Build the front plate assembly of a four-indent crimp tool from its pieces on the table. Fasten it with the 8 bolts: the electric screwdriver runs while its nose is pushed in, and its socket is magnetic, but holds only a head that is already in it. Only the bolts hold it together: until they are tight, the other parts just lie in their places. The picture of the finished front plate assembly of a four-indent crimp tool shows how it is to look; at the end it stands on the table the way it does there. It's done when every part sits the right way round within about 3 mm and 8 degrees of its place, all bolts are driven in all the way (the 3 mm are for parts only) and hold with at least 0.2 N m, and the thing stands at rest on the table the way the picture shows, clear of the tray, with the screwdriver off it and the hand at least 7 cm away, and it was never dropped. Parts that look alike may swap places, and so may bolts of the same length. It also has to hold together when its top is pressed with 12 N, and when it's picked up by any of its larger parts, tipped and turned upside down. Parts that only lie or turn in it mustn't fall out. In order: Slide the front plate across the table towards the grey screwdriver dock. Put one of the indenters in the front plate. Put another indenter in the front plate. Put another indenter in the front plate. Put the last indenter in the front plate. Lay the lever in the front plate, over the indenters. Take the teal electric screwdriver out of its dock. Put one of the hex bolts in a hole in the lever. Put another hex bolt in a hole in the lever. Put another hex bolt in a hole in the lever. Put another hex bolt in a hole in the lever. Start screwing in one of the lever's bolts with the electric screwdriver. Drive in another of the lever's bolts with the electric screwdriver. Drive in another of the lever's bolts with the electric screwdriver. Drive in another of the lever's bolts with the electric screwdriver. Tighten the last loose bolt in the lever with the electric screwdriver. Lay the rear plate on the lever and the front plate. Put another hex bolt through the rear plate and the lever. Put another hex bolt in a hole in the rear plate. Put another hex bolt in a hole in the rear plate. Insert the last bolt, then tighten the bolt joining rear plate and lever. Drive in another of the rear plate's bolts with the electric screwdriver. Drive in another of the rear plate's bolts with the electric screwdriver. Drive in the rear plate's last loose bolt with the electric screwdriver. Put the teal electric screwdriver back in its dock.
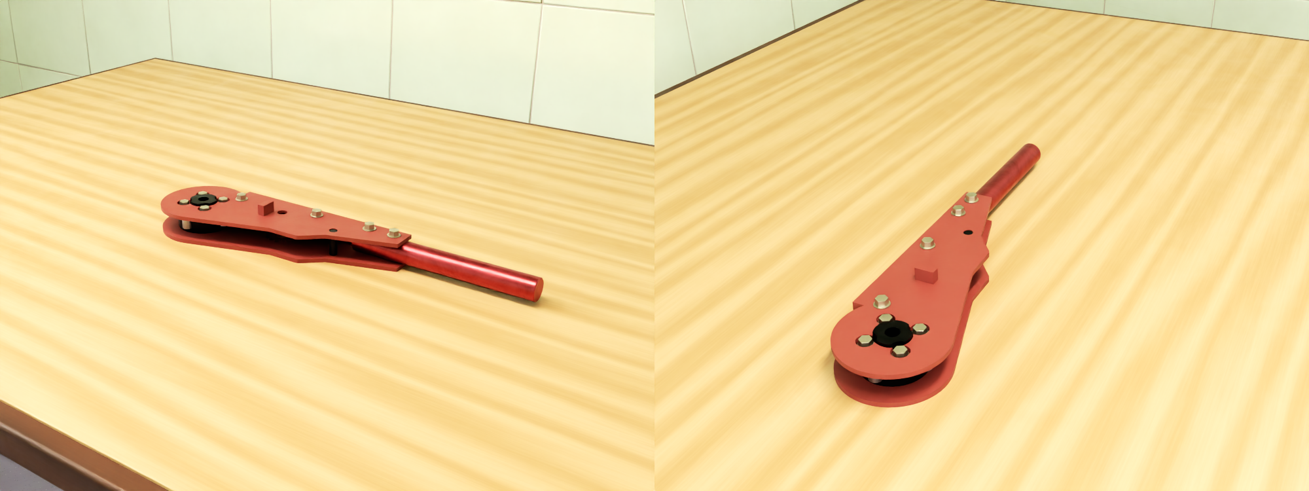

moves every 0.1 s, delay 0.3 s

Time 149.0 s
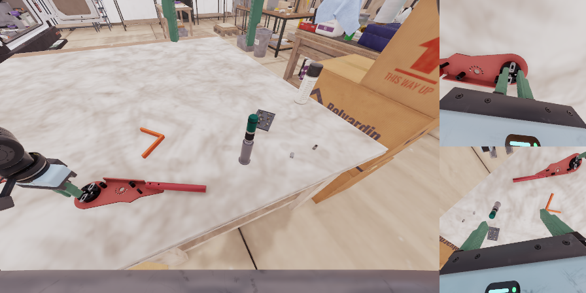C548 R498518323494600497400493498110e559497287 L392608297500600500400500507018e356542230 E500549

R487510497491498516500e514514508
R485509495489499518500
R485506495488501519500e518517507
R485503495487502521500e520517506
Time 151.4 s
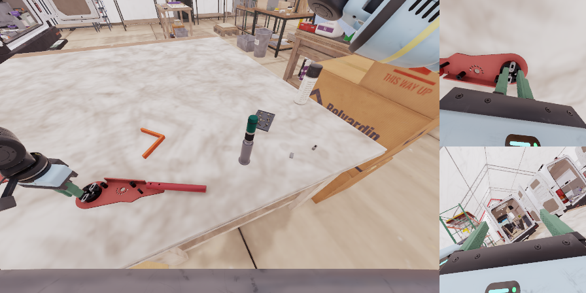C548 R504479354413456524501546589110e603525289 L392609298500600500400500507018e356543230 E500549

R535526530456504515500
R535538527455504514500
R534542521456505513500e516502488
R535547515457505512500
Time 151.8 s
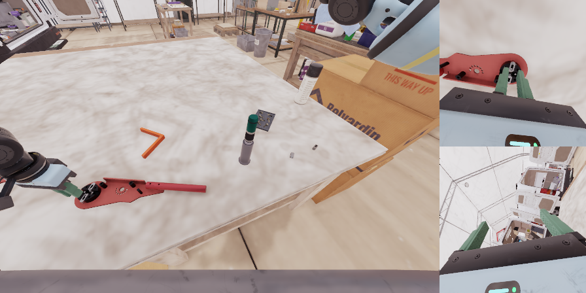C548 R520484369425465556489590542110e610524285 L391608297500600500400500507018e356542230 E500549

R534553508457505510500
R534551500460505508500
R531551494463505506500
R530549489467504504500
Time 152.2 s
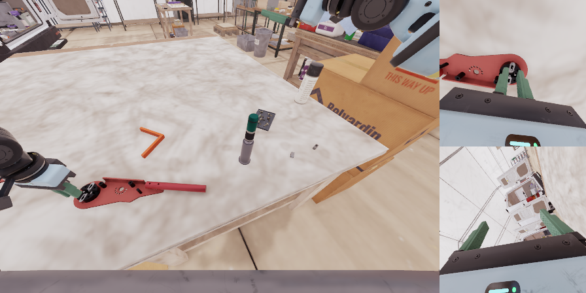C548 R535502378434495575471594480110e617525279 L391607297500600500400500507018e356542229 E500549

R528545485470503502500
R527541482472503501500
R526536479474503500500
R524532477476502499500
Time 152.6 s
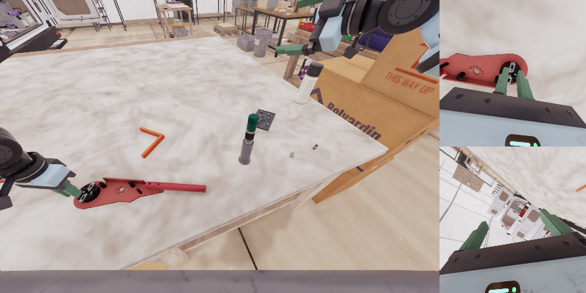C548 R548524374438530573461568438110e624527274 L391607297500600500400500507018e356542229 E500549

R522528476478501499500
R520525476480500500500
R518522477482500500500
R516519478484500499500
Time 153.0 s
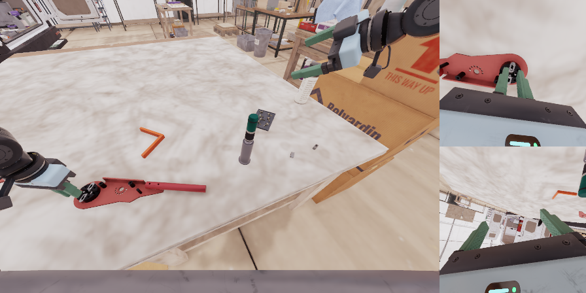C548 R559539365440555559458541419110e629529269 L391607297500600500400500507018e355542229 E500549

R514516478486499499500
R512513480488499500500
R511510482489499500500
R509508485491500500500
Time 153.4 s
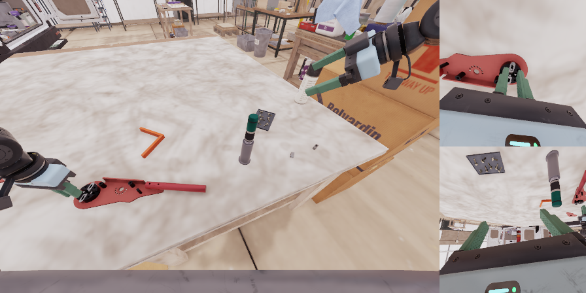C548 R567549354440569541458516411110e632531264 L391607297500600500400500507018e356542229 E500549

R507506488493500500500
R505504490494499500500
R504502493496499500500
R503502496498500499500
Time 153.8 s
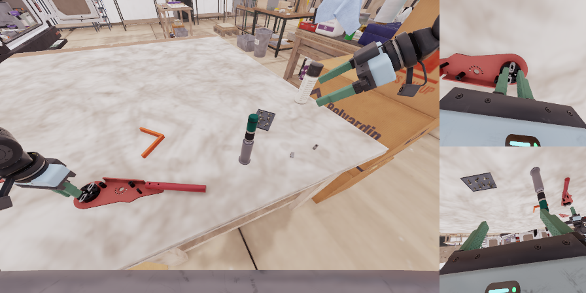C548 R571552348440573532458505409110e634532262 L391607297500600500400500507018e355542229 E500549

hold
hold
hold
hold
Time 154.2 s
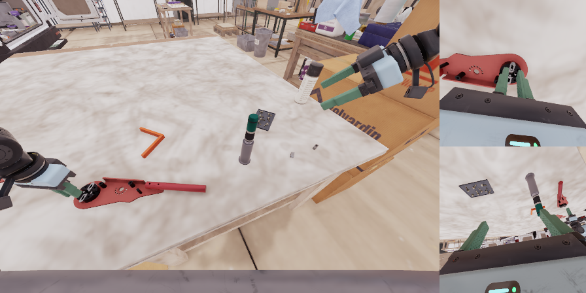C548 R573554345440575528459501409110e634532261 L391607297500600500400500507018e356542229 E500549

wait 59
R500500500500500500494
R500506500
R500517500499500500489
R500529500
R501538500500500501489
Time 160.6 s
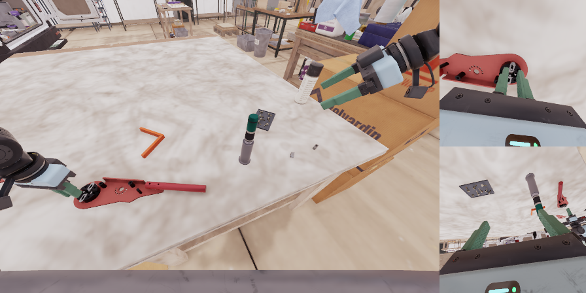C548 R572554345440575528459501409104e634532261 L391607297500600500400500507018e356542229 E500549

R501543500
R501545499500500500489
R500546500
R500546501500500500489e500513500
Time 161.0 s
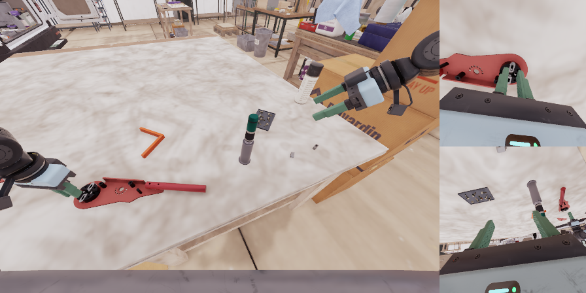C548 R573567345440575527459500409082e635536260 L391607297500600500400500507018e356542229 E500549

R500547500
R500547499500500500490
R500546498
R501542499500500500496e497512502
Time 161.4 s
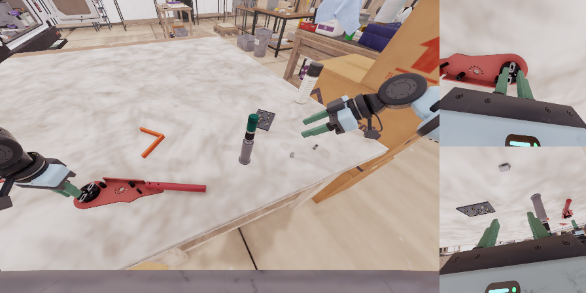C548 R573587345440575527459500409060e636543259 L391607297500600500400500507018e355542229 E500549

R502533500
R501523500
R500514499
hold
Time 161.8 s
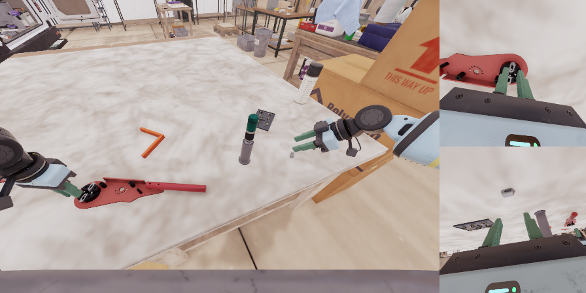C548 R573608345440575527459500409046e635551260 L391608297500600500400500507018e356542230 E500549

hold
hold
hold
hold
hold
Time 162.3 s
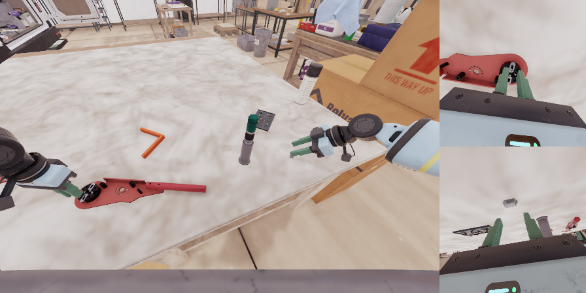C548 R573612345440575527459500409046e635552260 L391608297500600500400500507018e356542230 E500549

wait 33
R500502500
R502507498500501500500
R503512497501502500500
R503514498501502500500
R501512499
R500510500
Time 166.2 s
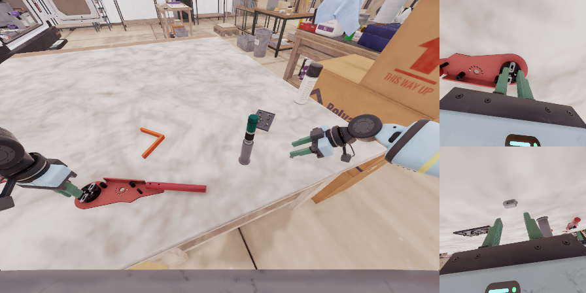C548 R574614344440575528458500409046e635553259 L391608297500600500400500507018e356542230 E500549

R500509500
hold
hold
hold
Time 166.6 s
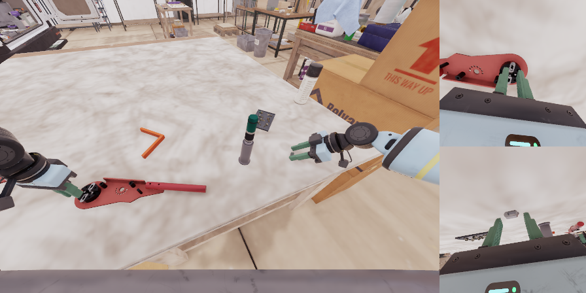C548 R574618344440575529457500410046e635555259 L391608297500600500400500507018e356542230 E500549

hold
hold
R500500500500500500497
hold
R500500500500500500497
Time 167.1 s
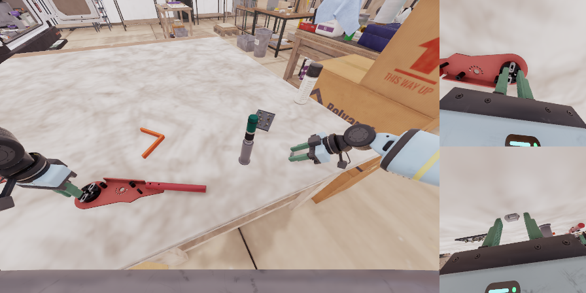C548 R574619344440575529457501410046e635556259 L391608297500600500400500507018e356542230 E500549

hold
R500500500500500500497
hold
R500500500500500500497
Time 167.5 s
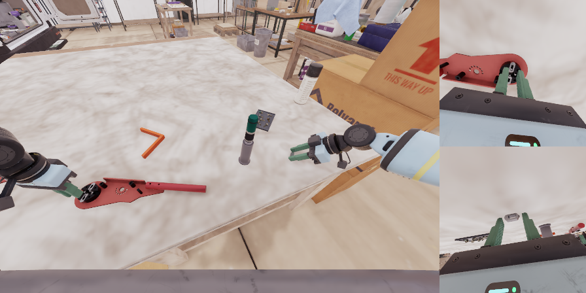C548 R574619344440575529457501410040e635556259 L391608297500600500400500507018e356542230 E500549

hold
R500500500500500500497
hold
R500500500500500500497
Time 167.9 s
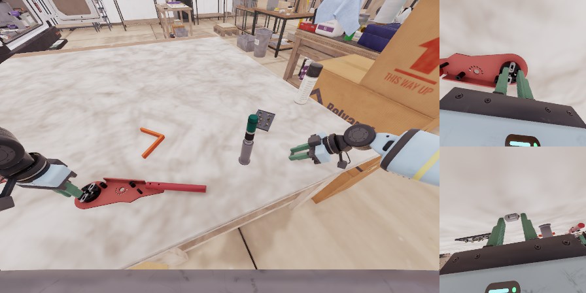C548 R574619344440575529457501410034e635556259 L391608297500600500400500507018e356542230 E500549

hold
R500500500500500500497
hold
hold
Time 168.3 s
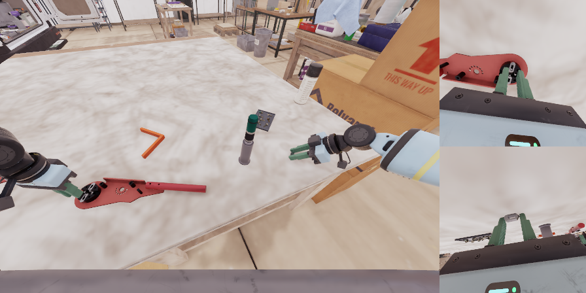C548 R574619344440575529457501410030e635556259 L391608297500600500400500507018e356542230 E500549

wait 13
R500500500499500499500
R500496500498500497500
R500493500497500493500
R499494500493500484500e492482517
R499498500488500476500
R500499501485500470500
R501500501484500467500
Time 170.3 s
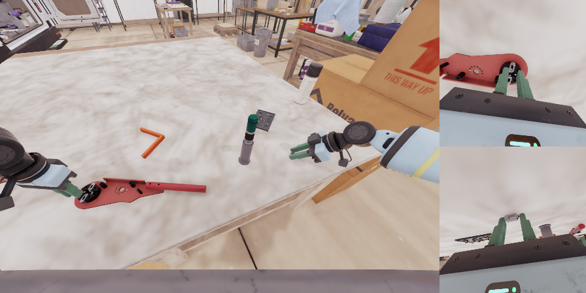C548 R574618344444579527457500410030e634554261 L391608297500600500400500507018e355542230 E500549

R500500501484500466500
R498501500484500466500e448485544
R498501500486500470500
R499500500489500475500
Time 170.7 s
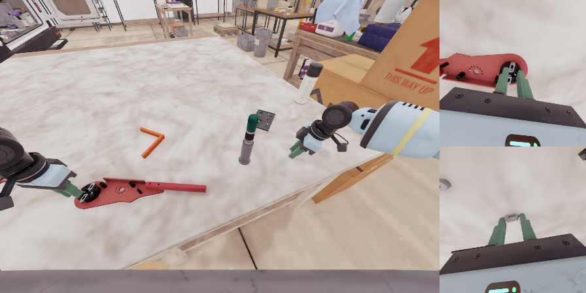C548 R574617344481598509457499410030e624545275 L391608297500600500400500507018e356542230 E500549

R499503500493500484500
R499506500497500492500
R500505500499500497500
hold
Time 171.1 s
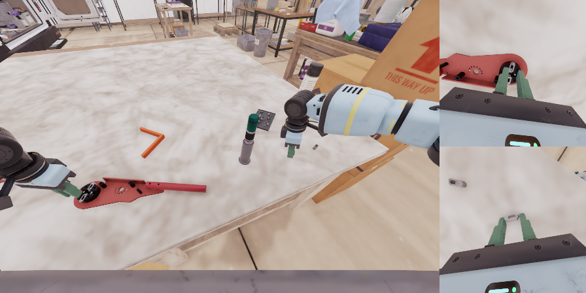C548 R574617344524596488457500410030e604541290 L391607297500600500400500507018e356542229 E500549

hold
hold
hold
hold
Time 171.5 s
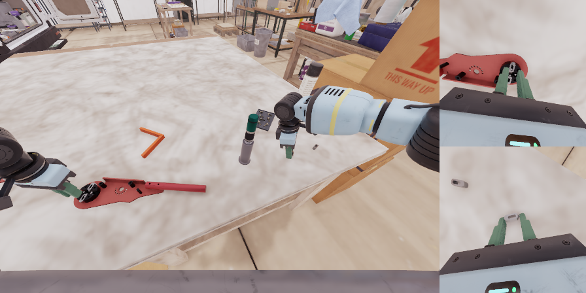C548 R573619344531594486457500410030e599542293 L391607297500600500400500507018e356542229 E500549

R500501500
R500503500
R500504500
R499504500
R500500500
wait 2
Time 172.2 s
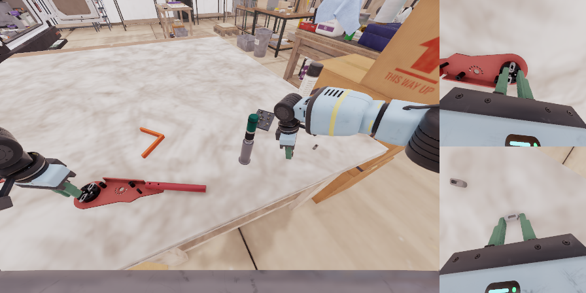C548 R573620344531594486457500410030e599543293 L391607297500600500400500507018e356542229 E500549

hold
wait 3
R500500500500500500514
hold
hold
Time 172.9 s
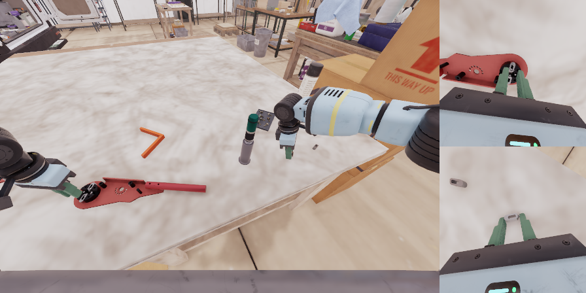C548 R573620344530594486457500410030e599543293 L391607297500600500400500507018e356542229 E500549

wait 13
R500495500
R500486500
R500477500
R500469499
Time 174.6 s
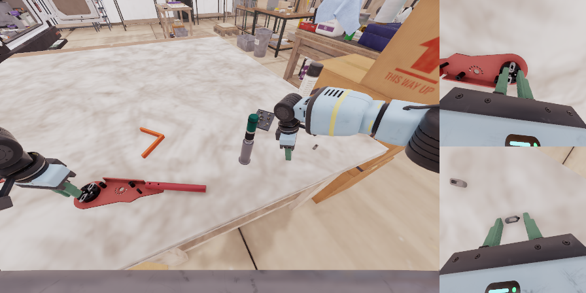C548 R573620344530594486457500410044e599543293 L391607297500600500400500507018e356542229 E500549

R500470499502505500503
R501479500505515501500
R501489501508523502497e509492495
R500496501510528502500 Le500500500
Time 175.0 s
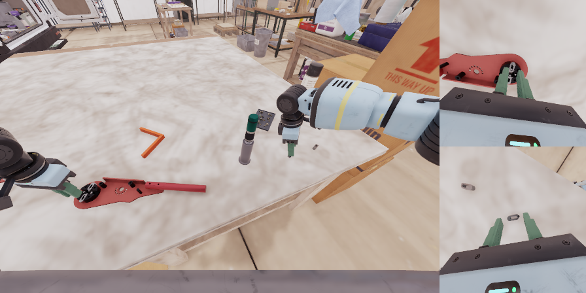C548 R573611344530594486457500410044e601538292 L391607297500600500400500507018e355542229 E500549

R500499500511531502497
R499499501511532503500
R500504499509532504496
R500500501509532504500
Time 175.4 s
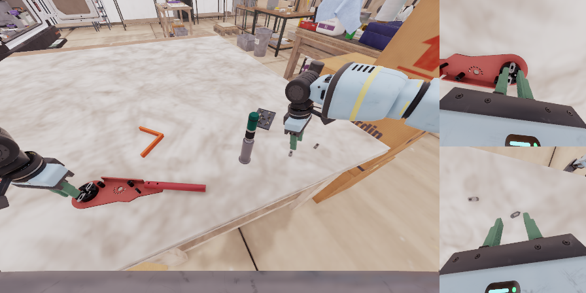C548 R573604343524596488432508428044e605533289 L391606296500600499400500507018e355542229 E500549

R500500501508532504500
R500500500507533505500
R500500500506533506497
R499501500506532506507
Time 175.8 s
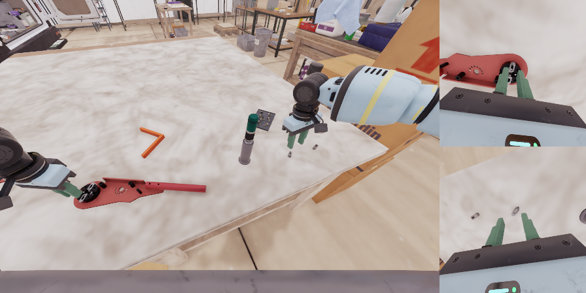C548 R573605344514599494404512475037e611535286 L391607297500600500400500507018e355542229 E500549

R500502500504530505500
R501503500503525504500e507500494
R501508500502517503500 Le500500500
R500513500
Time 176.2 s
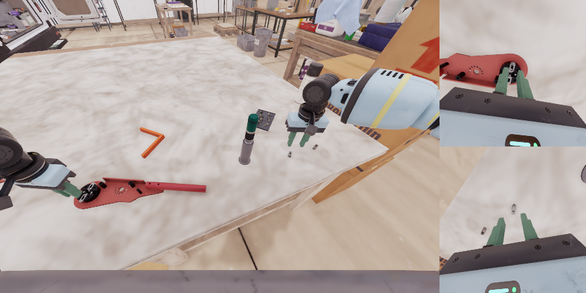C548 R573605344504600498402505518034e615536283 L391607297500600500400500507018e355542229 E500549

R500513499500502500503
R499504501
R499501500500500500497
R500500500
